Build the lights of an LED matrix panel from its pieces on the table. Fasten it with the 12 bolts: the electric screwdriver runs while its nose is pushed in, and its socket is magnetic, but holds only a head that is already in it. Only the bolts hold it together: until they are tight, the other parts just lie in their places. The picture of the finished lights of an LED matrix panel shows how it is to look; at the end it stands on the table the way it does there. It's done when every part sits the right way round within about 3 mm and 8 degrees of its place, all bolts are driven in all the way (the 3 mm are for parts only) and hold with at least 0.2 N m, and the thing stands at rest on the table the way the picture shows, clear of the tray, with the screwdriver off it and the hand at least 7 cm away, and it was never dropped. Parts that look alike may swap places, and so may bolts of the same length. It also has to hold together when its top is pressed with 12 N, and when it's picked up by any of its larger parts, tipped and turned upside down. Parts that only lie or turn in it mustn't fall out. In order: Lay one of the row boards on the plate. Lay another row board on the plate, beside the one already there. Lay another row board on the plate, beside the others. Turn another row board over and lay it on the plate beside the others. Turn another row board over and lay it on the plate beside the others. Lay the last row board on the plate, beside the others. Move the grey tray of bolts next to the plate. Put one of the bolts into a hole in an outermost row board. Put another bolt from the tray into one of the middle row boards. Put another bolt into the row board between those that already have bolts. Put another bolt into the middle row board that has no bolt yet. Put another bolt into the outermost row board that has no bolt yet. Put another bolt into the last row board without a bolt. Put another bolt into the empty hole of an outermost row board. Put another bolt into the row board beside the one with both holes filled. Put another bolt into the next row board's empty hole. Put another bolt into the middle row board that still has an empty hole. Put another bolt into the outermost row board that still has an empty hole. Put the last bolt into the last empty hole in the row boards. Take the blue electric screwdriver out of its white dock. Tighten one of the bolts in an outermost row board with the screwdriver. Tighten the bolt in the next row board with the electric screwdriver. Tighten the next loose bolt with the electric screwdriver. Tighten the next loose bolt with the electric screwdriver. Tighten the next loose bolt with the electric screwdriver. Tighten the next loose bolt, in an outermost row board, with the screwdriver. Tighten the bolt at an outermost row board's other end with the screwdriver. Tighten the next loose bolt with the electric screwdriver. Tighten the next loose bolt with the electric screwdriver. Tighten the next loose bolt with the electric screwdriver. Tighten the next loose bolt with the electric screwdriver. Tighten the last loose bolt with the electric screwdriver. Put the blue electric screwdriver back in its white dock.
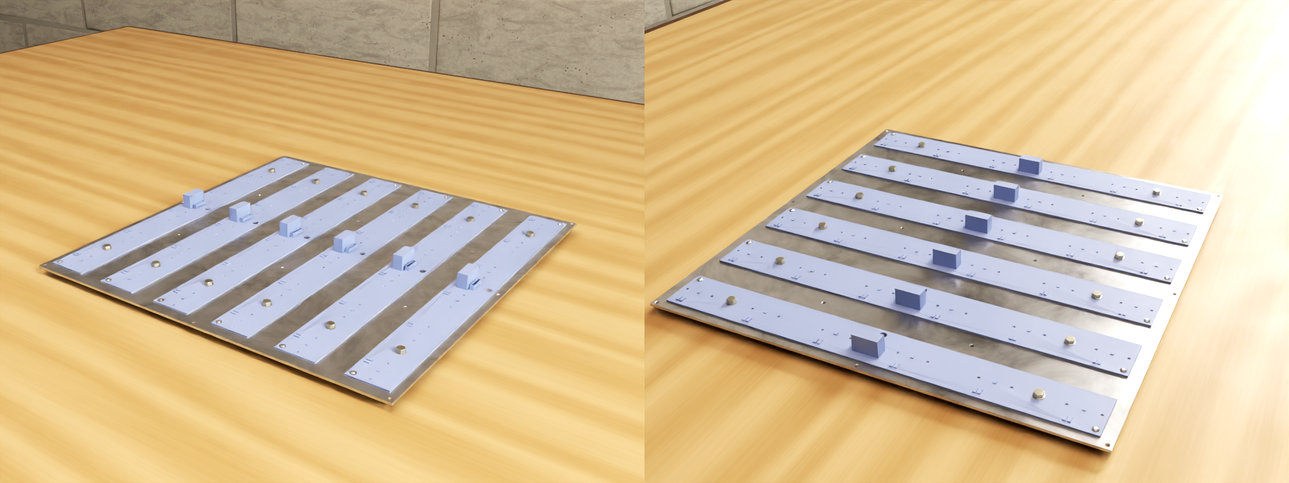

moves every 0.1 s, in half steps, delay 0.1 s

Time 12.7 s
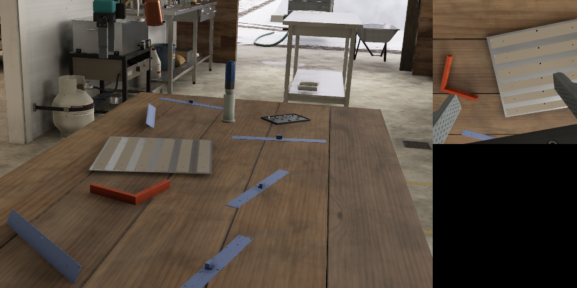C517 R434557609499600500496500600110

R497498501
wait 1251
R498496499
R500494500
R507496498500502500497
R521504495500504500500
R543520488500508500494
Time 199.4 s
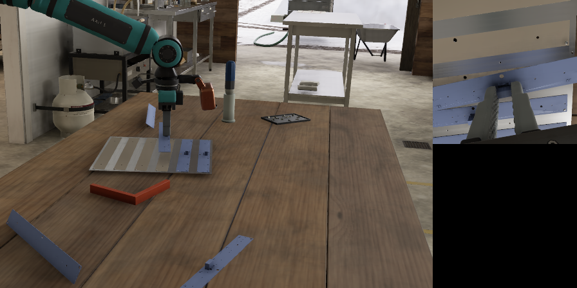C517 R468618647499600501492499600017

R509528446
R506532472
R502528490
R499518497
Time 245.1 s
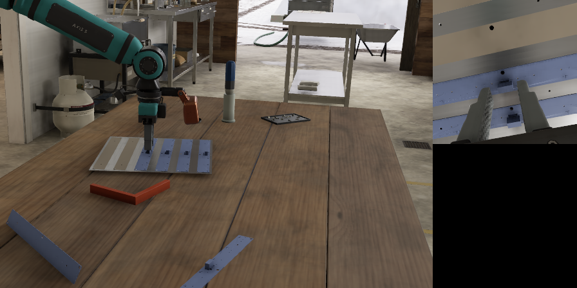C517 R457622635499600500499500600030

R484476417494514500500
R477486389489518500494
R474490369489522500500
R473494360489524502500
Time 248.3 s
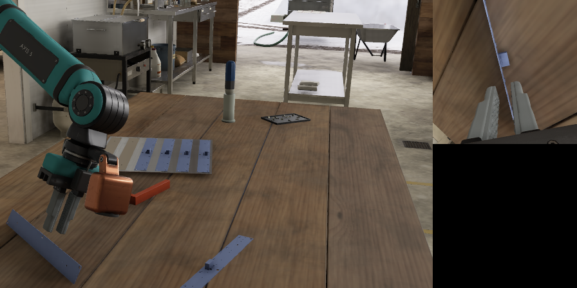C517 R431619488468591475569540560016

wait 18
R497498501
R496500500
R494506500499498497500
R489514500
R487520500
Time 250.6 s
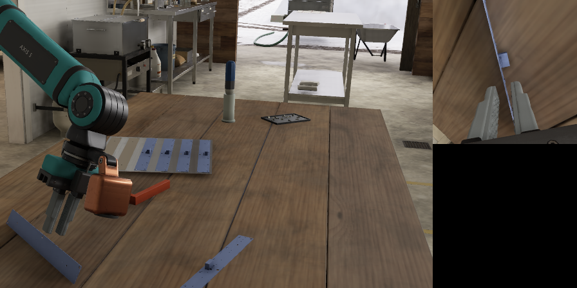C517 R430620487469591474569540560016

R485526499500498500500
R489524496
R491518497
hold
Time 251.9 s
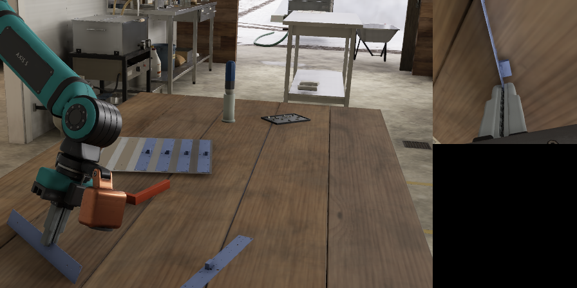C517 R428625487469591474569540560002

R497498501
R497496501
R497490503501500498500
R497486503504500495500
R497484503508500490500
R497486501515500482500
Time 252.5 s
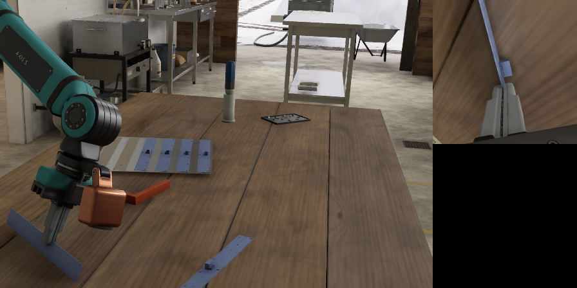C517 R428624487470592475569540560000

R497488501522500474500
R497490501527500467500
R499492502530500464500
R499496502531500462500
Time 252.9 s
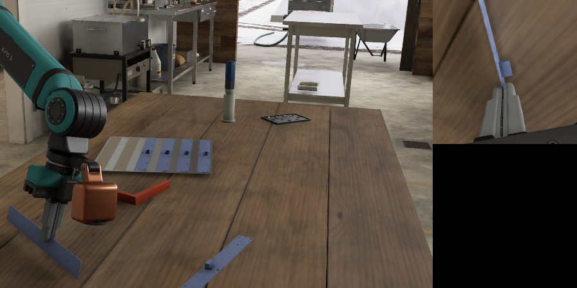C517 R428623487481597485573525564000

R499498502531500462500
R497500501531500462500
R497502501533500463500
R498504499531500462500
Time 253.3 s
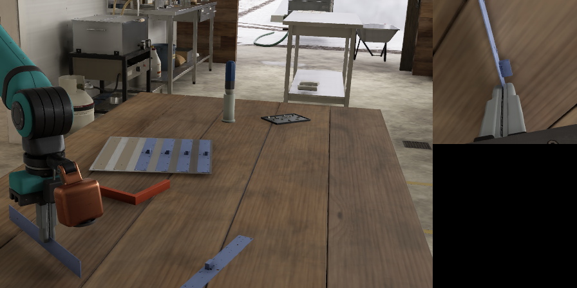C517 R428623487501600502575498566000

R500504500527500467500
R498502499521500473500
R499500502515500482500
R497500501508500490514
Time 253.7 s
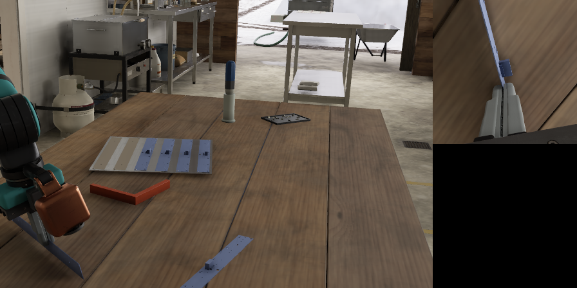C517 R428624487519597518573474564000

R497500501504500495508
R496502500501500498519
R491506497
R489510494500500500527
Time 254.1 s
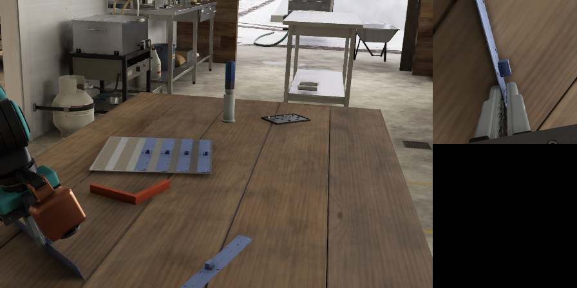C517 R428624487523595521571469563006

R488510491
R489506494500500500503
R491500497
R494488500
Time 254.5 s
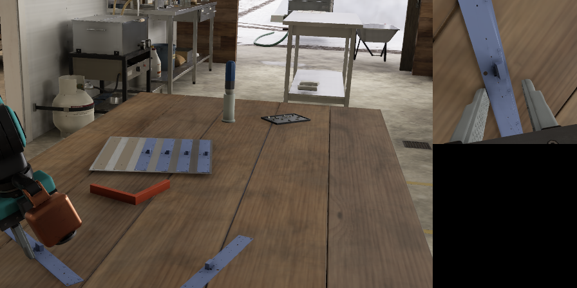C517 R427626485523595521571468562040

R496472500
R497462503499494502500
R496468505497486501500
R497480507497476503500
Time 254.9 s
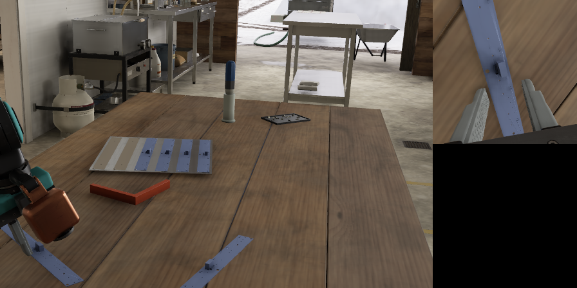C517 R426624485523595521571469563040

R497490507494466504500
R495496507493458506500
R495498507493454506500
R493496506492452505500
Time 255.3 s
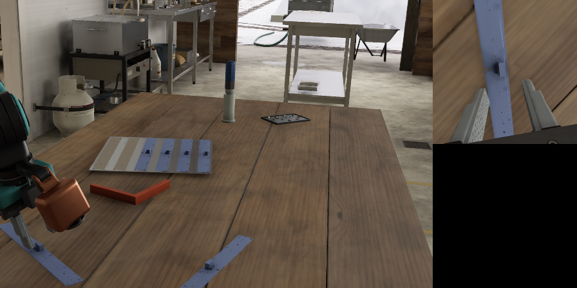C517 R426622486517596522560472575040

R495496509492452505500
R495494509490452503500
R495494509490452503500
R493496508490452503500
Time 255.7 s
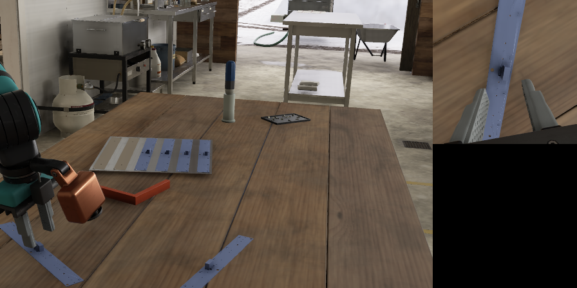C517 R425622487509597521539477589040

R493496508490452503500
R495498509490452503500
R495498509491452501500
R497498509491452501500
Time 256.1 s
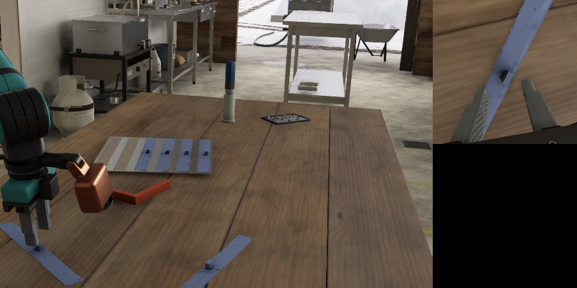C517 R424621488503598518516482597040

R495496507492454499500
R497496507490454498500
R498496506490452498500
R498496506490452498500
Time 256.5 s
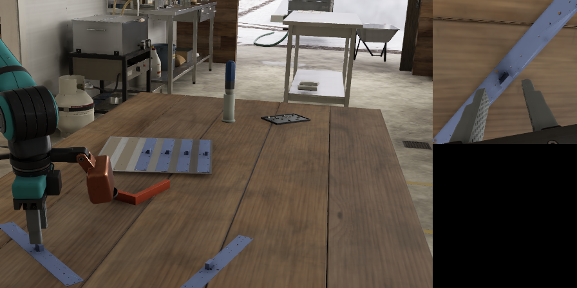C517 R424621489498599513487487598040

R498496506490452498500
R497496507491452497500
R497496507491452495500
R497496509493454495500
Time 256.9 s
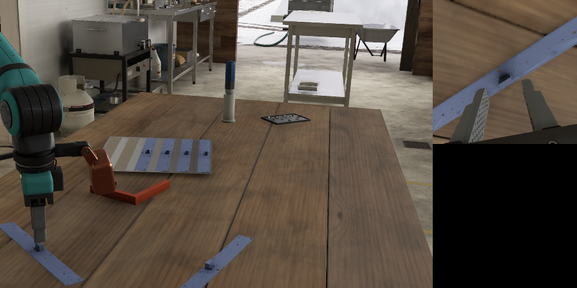C517 R424621490497600506460493592040

R495498507493458495500
R498498506495466496500
R499500504495476496500
R499500502496486499500
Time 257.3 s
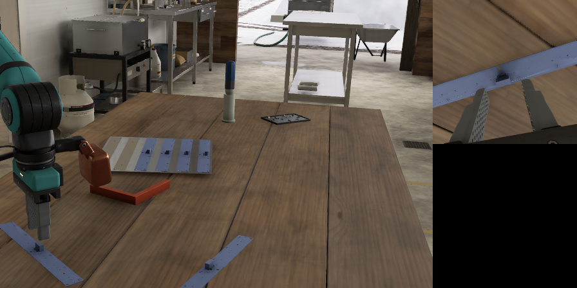C517 R423621491499600502439498579040

hold
hold
hold
hold
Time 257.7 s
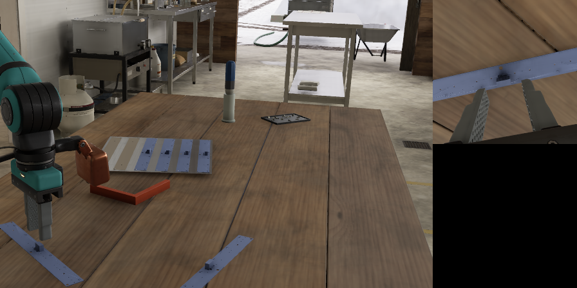C517 R424622491499600500434499575040

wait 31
R497498501
R497502501500500500503
R497508501
R496516499500498500489
R496522499
R496526499500498500493
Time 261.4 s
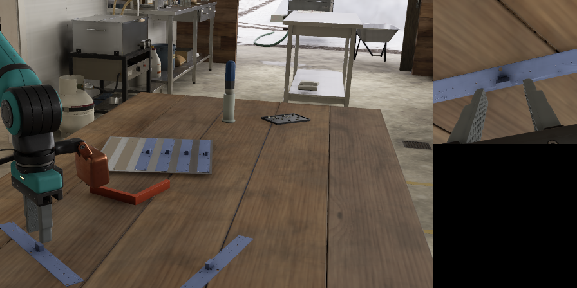C517 R423623491499600501434499575035

R498524499
R500520500
hold
R499504502
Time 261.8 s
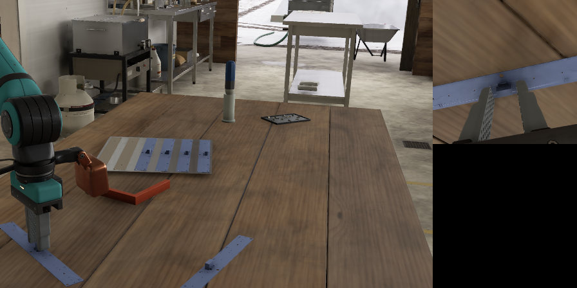C517 R423628490499600501434499575028

hold
R499498502500500500472
hold
hold
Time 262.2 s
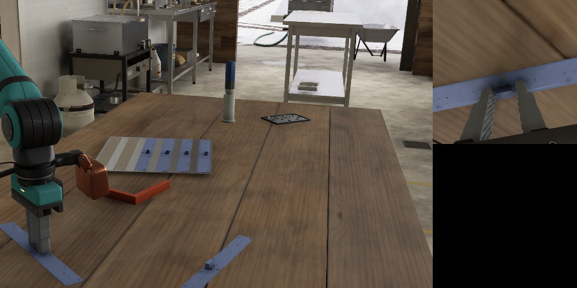C517 R423628490499600501434499575018

hold
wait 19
R497492501
R499480502
R501462503
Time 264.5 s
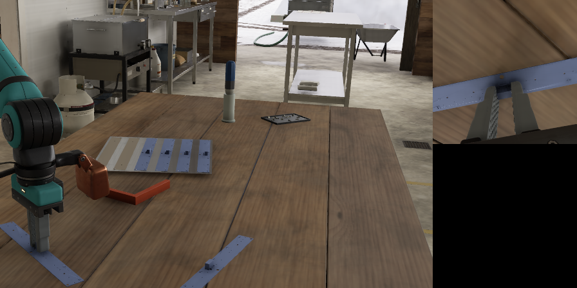C517 R424628490499600501434499575017

R501440503
R502436511498502499500
R504448529500506500500
R508468558500510500500
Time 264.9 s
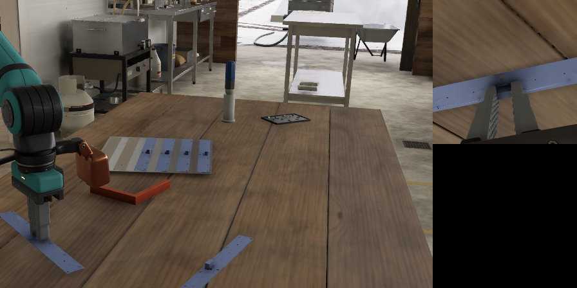C517 R424621491499600501434499575017

R513484590500512500500
R517492615501516498500
R518492630501518498500
R517492637501518498500
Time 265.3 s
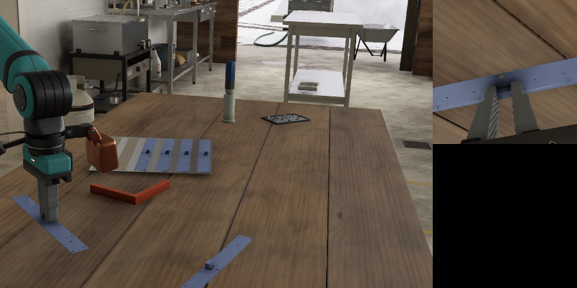C517 R426618502499600500439499579017

R517494637500518500500
R517496639500520500500
R514496640500520500500
R513496642501520498500
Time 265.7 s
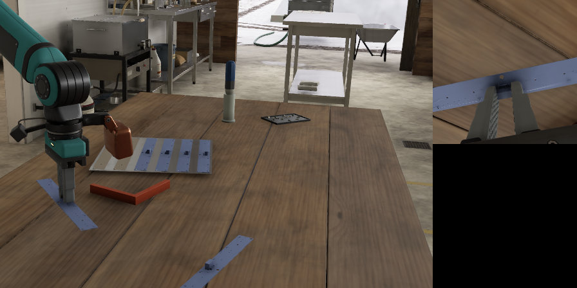C517 R429617524499600500448499585017

R513494643503518499500
R515494644503518499500
R515494644503520499500
R515496642501520498500
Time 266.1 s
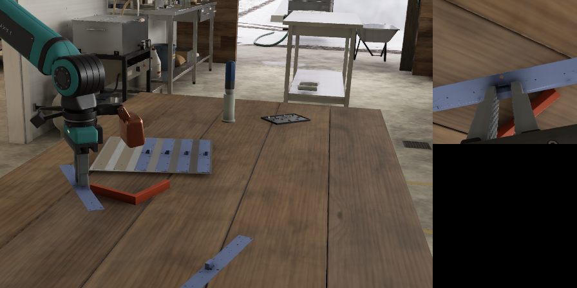C517 R431617547499600500457500590017

R516498640500520500500
R519498639500520500500
R520500642502520501500
R520498642503520499500
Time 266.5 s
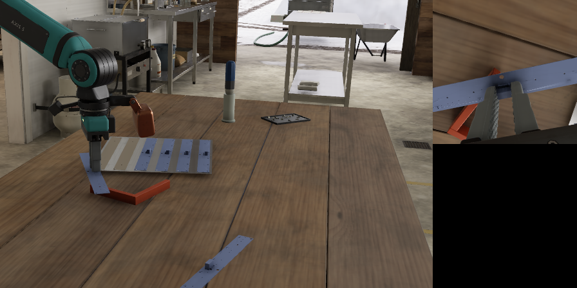C517 R434617570499600500468500595017

R517498643503518499500
R516498640501518498500
R516498640501518498500
R518498641501520498500
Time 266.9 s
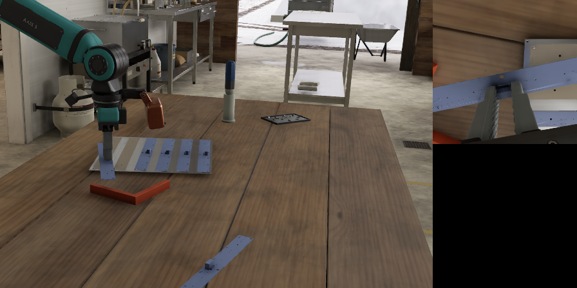C517 R437617590499600500477500597017

R520498642503520499500
R520498640502520501500
R519496637502520501500
R518502624502518501500
